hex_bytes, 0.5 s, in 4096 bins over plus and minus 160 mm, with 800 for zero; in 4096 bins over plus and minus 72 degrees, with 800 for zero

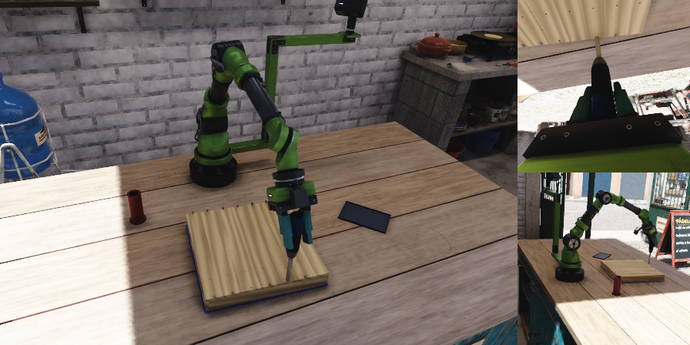R 112 559 597, 19 86 -47, 92 1 38, 36. Camera 751, 3 55 84, 100 -5 0

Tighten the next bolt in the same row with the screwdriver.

8127FC825800800800FFF
